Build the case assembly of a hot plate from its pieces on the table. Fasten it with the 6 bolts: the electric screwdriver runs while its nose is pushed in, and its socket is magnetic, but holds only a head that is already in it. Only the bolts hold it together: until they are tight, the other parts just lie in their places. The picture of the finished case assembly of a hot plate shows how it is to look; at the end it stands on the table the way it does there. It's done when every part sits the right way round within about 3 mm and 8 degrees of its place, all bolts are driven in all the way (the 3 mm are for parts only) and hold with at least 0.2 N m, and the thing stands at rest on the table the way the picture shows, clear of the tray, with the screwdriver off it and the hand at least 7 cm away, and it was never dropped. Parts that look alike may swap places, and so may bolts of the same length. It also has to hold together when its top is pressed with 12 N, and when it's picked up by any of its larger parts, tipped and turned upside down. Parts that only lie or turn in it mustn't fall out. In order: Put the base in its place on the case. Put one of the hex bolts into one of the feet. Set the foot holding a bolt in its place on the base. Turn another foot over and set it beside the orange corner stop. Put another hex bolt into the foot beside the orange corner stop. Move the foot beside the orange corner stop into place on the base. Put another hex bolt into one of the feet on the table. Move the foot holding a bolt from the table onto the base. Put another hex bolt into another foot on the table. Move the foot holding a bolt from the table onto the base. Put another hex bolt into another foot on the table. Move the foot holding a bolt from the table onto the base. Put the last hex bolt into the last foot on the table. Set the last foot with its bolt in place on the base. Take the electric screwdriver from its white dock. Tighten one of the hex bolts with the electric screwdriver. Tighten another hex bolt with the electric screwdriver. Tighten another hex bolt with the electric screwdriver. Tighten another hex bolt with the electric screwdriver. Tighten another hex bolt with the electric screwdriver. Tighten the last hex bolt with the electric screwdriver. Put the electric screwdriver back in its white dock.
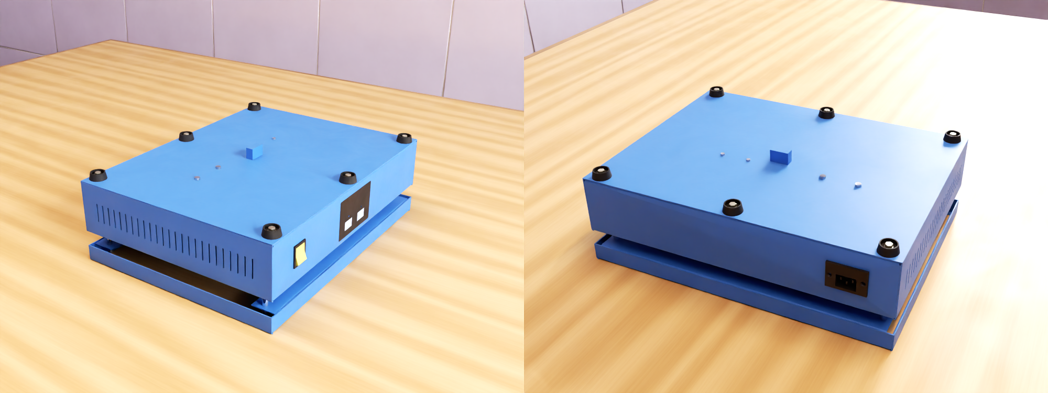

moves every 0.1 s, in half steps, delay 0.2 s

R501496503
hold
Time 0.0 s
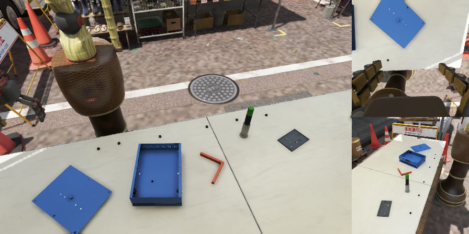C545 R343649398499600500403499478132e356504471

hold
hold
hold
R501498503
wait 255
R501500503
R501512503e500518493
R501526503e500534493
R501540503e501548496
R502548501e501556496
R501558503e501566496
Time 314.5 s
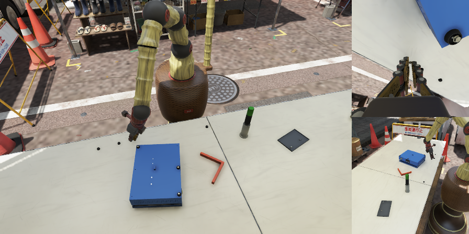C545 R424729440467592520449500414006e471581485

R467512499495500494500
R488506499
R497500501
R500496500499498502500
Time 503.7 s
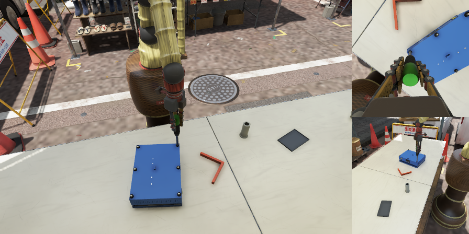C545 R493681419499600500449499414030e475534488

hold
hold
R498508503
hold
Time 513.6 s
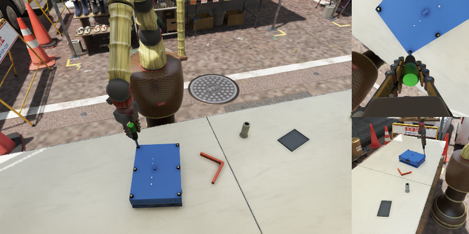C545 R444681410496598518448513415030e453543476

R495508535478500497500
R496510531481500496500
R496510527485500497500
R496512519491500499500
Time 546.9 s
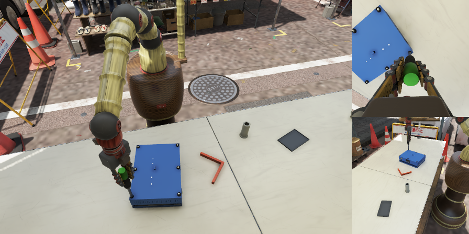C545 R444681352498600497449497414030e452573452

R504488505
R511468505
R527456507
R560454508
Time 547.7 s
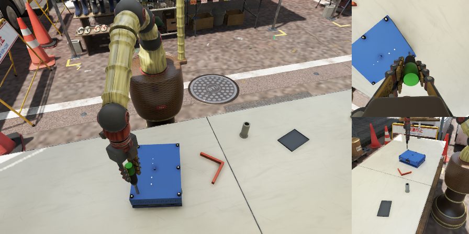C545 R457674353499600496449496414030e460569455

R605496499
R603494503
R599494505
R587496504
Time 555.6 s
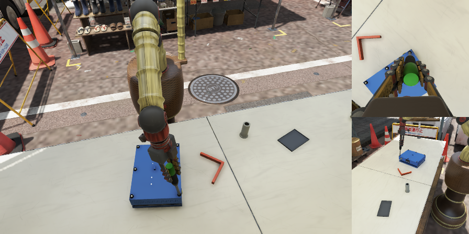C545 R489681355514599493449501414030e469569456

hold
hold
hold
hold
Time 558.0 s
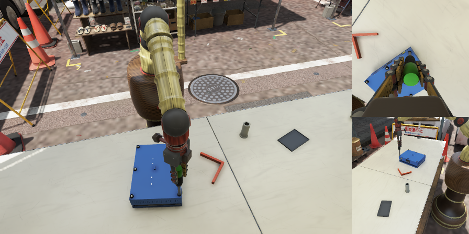C545 R494681353499600497449497414030e477575453

hold
hold
R499512504
hold
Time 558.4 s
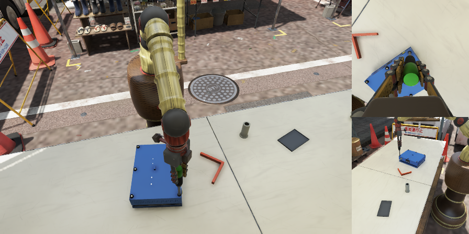C545 R494681353499600497449497414030e477575452

R499514504
hold
R499512504
hold
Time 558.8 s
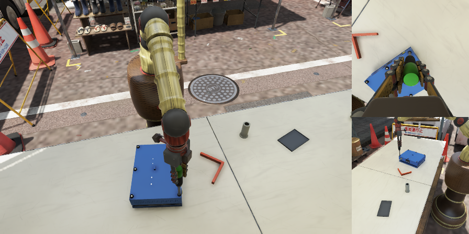C545 R494681353499600497449497414030e477575452

hold
R499514504
hold
R499512504
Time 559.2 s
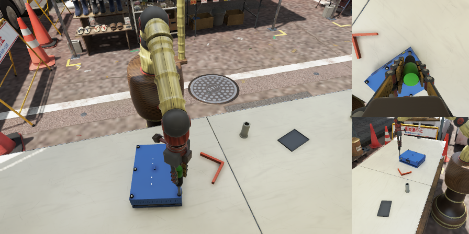C545 R494681353499600497449497414030e477576452

hold
hold
R499514504
hold
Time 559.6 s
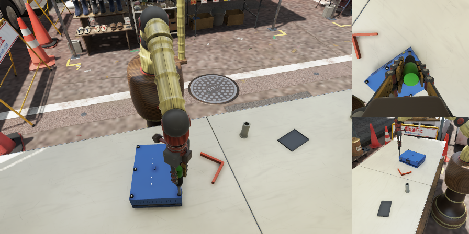C545 R494681353499600497449497414030e477575452

hold
R499512504
hold
hold
hold
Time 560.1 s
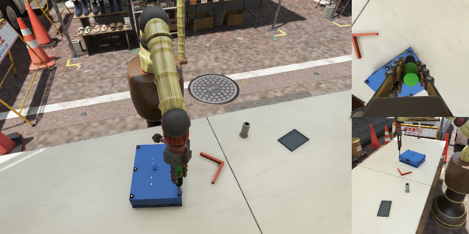C545 R494681353499600497449497414030e477576452

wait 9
R499506504
R499496504
R500478507
R500458514
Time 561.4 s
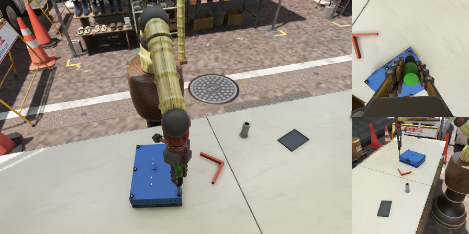C545 R494681353499600497449497414030e477575453

R502452543
R502458579
R501482605e500448556
R503490609
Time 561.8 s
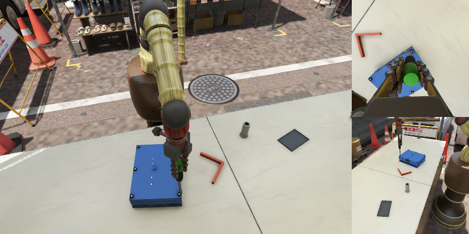C545 R495675358499600497449497414030e477569457

R503496597
R505498581
R502504557
R501506534
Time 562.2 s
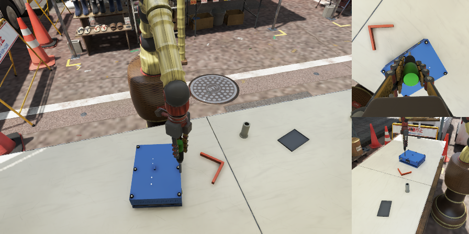C545 R496674379499600496449496414030e476556471

R497502518
R498498506
hold
hold
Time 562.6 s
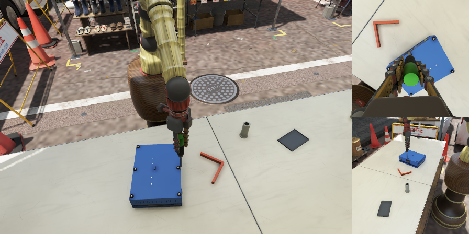C545 R497676385499600497449497414030e476552476

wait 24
R494496498503500499500
R490496493507500500500
R487500484513502499500
R488504479517502500500
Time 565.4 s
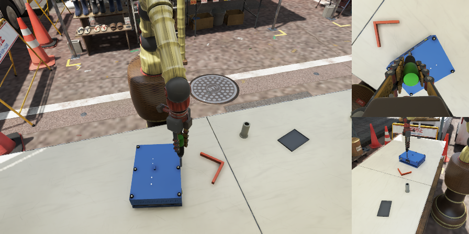C545 R496676384499600499449499414030e476554474

R487506476517500500500
R490506483514500500500
R491504492508500498500
R494504501503500499500
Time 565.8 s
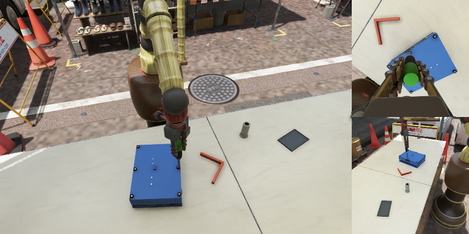C545 R494677380499599510448508415030e476560467

R495500504
R497500505
hold
R499500502
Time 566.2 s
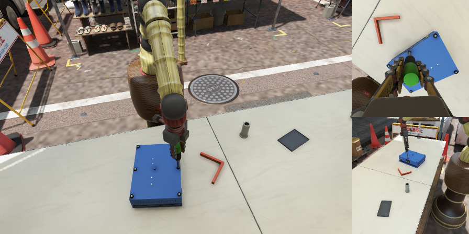C545 R493679380499599512448510415030e476563464

hold
R498498503
hold
hold
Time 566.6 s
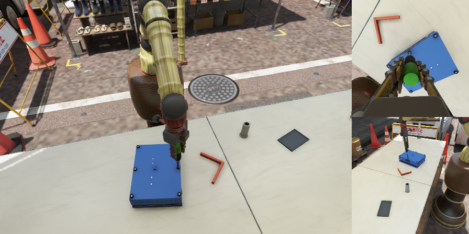C545 R494679379499599513448510415030e476563464

hold
hold
hold
hold
hold
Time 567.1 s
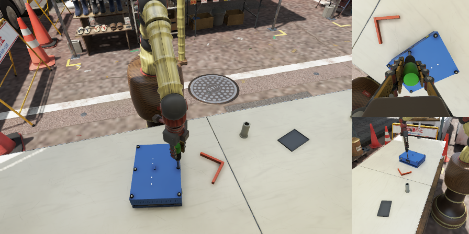C545 R494679380499599513448511415030e476563464

hold
R498496503
R496494502
hold
R498494503
hold
R498496503
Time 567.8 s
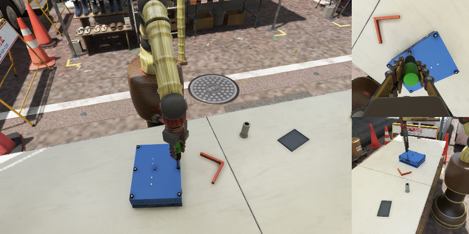C545 R493679380500599513448511415030e475563464

hold
hold
hold
R499496502
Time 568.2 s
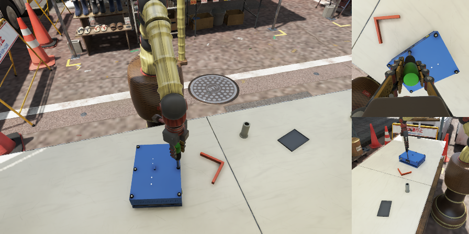C545 R493679380500599513448511415030e475563464

hold
hold
hold
hold
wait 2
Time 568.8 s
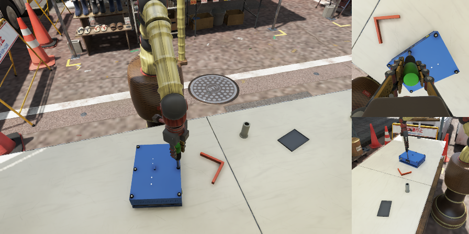C545 R493679380499599513448510415030e476563464

R499500502
R498506503
R498508503
R498510503
hold
R498510503
hold
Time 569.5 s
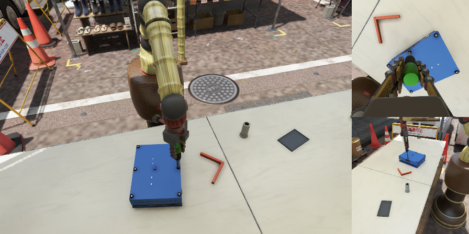C545 R493680380499599513448511415030e476563463

R498510503
R498510503
hold
hold
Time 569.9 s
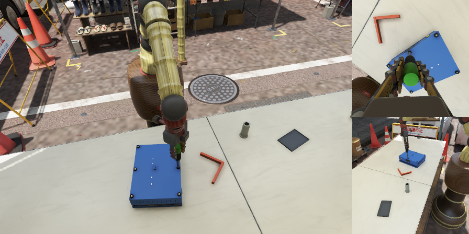C545 R493680380499599513448511415030e476564463

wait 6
R498510511493500500500
R498510520486500500500
R499508526481500499500
R498510528481500499500
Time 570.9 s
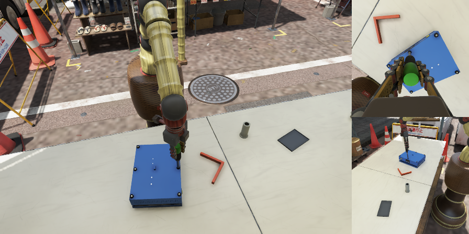C545 R493680381499599510448508415030e476561465

R499512523483500500500
R499514519486500500500
R497510515
R496510509496500499500
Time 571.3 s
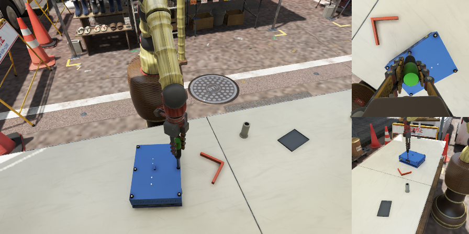C545 R494680385499600498448498414030e475555473

R497512505
hold
hold
R498510506
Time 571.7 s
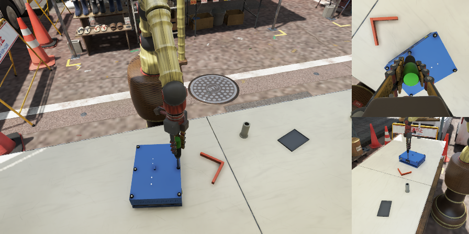C545 R494680386499600497448497414030e475554474

hold
hold
hold
hold
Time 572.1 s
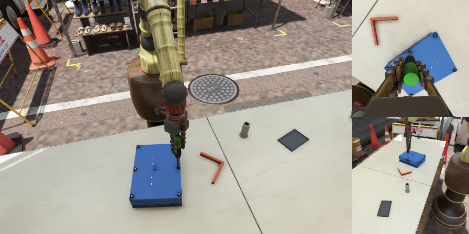C545 R494680386499600497448497414030e475554475

hold
hold
hold
R498508503
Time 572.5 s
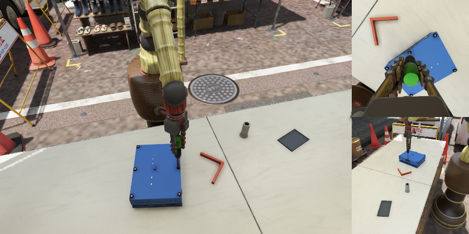C545 R494680386499600497448497414030e475554475

R498510503
hold
hold
R497512505
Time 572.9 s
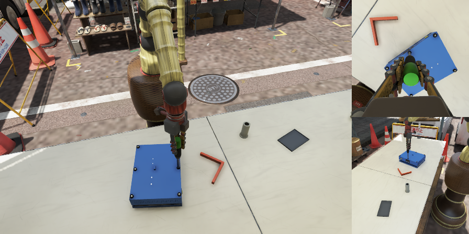C545 R494681386499600497448497414030e475554474

hold
hold
hold
hold
